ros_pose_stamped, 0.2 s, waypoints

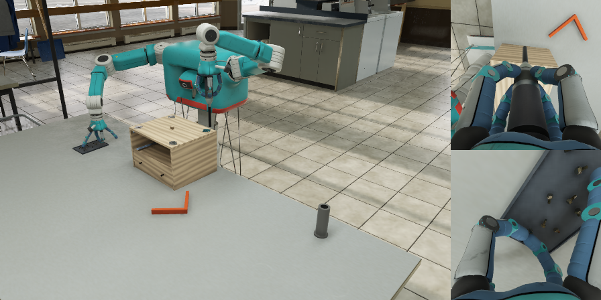R 496 -283 776, 0 0 -100, -18 -98 0, 0, tips 0 -5 110, 88 0 115, 0 6 110, -86 0 116. L 438 434 1163, -1 0 -100, 68 74 -1, 22, tips 0 16 122, 17 0 123, 0 -20 122, -19 0 123. Base. Camera 1450 1383 1588, -68 -59 -43, -65 76 0
right_pose: {position: {x: 0.4958, y: -0.2828, z: 0.7759}, orientation: {x: 0.996, y: -0.090, z: 0.000, w: 0.001}}
right_gripper: {position: 0.0000}
right_thumb: {thumb_x: 0.0000, thumb_y: -0.0055, thumb_z: 0.1095}
right_index: {index_x: 0.0876, index_y: 0.0000, index_z: 0.1152}
right_middle: {middle_x: 0.0000, middle_y: 0.0057, middle_z: 0.1096}
right_ring: {ring_x: -0.0862, ring_y: 0.0000, ring_z: 0.1158}
left_pose: {position: {x: 0.4383, y: 0.4337, z: 1.1635}, orientation: {x: -0.363, y: -0.932, z: 0.004, w: 0.006}}
left_gripper: {position: 0.0225}
left_thumb: {thumb_x: 0.0000, thumb_y: 0.0163, thumb_z: 0.1218}
left_index: {index_x: 0.0174, index_y: 0.0000, index_z: 0.1226}
left_middle: {middle_x: 0.0000, middle_y: -0.0196, middle_z: 0.1222}
left_ring: {ring_x: -0.0189, ring_y: 0.0000, ring_z: 0.1225}
base: {forward: 0.0000, left: 0.0000, turn_left: 0.000}

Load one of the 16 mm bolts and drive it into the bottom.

right_pose: {position: {x: 0.4957, y: -0.2832, z: 0.7798}, orientation: {x: 0.996, y: -0.091, z: -0.001, w: 0.001}}
right_thumb: {thumb_x: 0.0000, thumb_y: -0.0027, thumb_z: 0.1075}
right_index: {index_x: 0.0816, index_y: 0.0000, index_z: 0.1192}
right_middle: {middle_x: 0.0000, middle_y: 0.0006, middle_z: 0.1066}
right_ring: {ring_x: -0.0803, ring_y: 0.0000, ring_z: 0.1188}
left_pose: {position: {x: 0.4383, y: 0.4334, z: 1.1640}, orientation: {x: -0.363, y: -0.932, z: 0.004, w: 0.006}}
left_gripper: {position: 0.0078}
left_thumb: {thumb_x: 0.0000, thumb_y: -0.0097, thumb_z: 0.1038}
left_index: {index_x: -0.0186, index_y: 0.0060, index_z: 0.0945}
left_middle: {middle_x: -0.0020, middle_y: 0.0114, middle_z: 0.1011}
left_ring: {ring_x: 0.0192, ring_y: 0.0050, ring_z: 0.0915}
